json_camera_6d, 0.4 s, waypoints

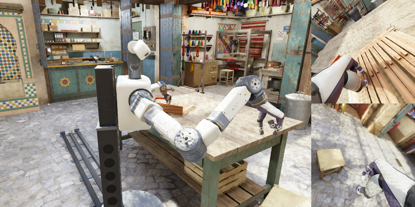R 460 115 867, 1 96 28, 99 2 -11, 21, tips 15 22 125, 15 72 125, 7 43 75, -10 40 66, -21 39 59. L 122 8 2011, 2 96 28, -50 25 -83, 6, tips 15 -32 124, 16 -60 126, 7 -45 64, -10 -43 57, -22 -42 52. Base. Camera 609, -1 -96 -28
{"right": {"position": [0.460, 0.115, 0.867], "rotation": [0.112, -0.281, 0.953, 0.994, 0.023, -0.110], "gripper": 0.021, "thumb": [0.015, 0.022, 0.125], "index": [0.015, 0.072, 0.125], "middle": [0.007, 0.043, 0.075], "ring": [-0.010, 0.040, 0.066], "little": [-0.021, 0.039, 0.059]}, "left": {"position": [0.122, 0.008, 2.011], "rotation": [0.864, 0.125, -0.488, -0.503, 0.254, -0.826], "gripper": 0.006, "thumb": [0.015, -0.032, 0.124], "index": [0.016, -0.060, 0.126], "middle": [0.007, -0.045, 0.064], "ring": [-0.010, -0.043, 0.057], "little": [-0.022, -0.042, 0.052]}, "base": [0.000, 0.000, 0.000]}

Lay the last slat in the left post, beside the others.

{"right": {"position": [0.460, 0.116, 0.868], "rotation": [0.113, -0.283, 0.952, 0.994, 0.023, -0.111], "gripper": 0.021, "thumb": [0.015, 0.022, 0.125], "index": [0.015, 0.071, 0.125], "middle": [0.007, 0.044, 0.074], "ring": [-0.010, 0.040, 0.067], "little": [-0.021, 0.039, 0.059]}, "left": {"position": [0.124, 0.010, 2.011], "rotation": [0.862, 0.137, -0.489, -0.507, 0.247, -0.826], "gripper": 0.000, "thumb": [0.015, -0.039, 0.122], "index": [0.017, -0.052, 0.123], "middle": [0.007, -0.045, 0.064], "ring": [-0.010, -0.043, 0.057], "little": [-0.021, -0.041, 0.052]}, "base": [0.000, 0.000, 0.000]}
